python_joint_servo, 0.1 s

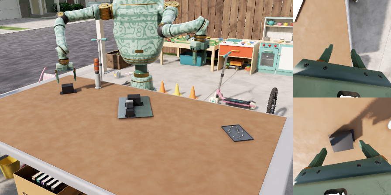R joints 77 81 -113 97 97 -59 16, 334 -497 90, 0 0 -100, -34 94 0, 102. L joints 72 -16 62 75 -16 -130 34, 541 377 263, 1 0 -100, -60 80 -1, 56. Torso joints 399. Base. Camera 2100 152 662, -93 -5 -37, -4 100 -3
right.servo_j([1.344, 1.406, -1.975, 1.686, 1.687, -1.033, 0.276])
right.gripper.move(0.102)
left.servo_j([1.263, -0.286, 1.085, 1.305, -0.277, -2.271, 0.595])
left.gripper.move(0.056)
torso.move(0.399)
base.move(0.000, 0.000, 0.000)

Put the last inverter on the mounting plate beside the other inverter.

right.servo_j([1.338, 1.402, -1.977, 1.680, 1.685, -1.024, 0.271])
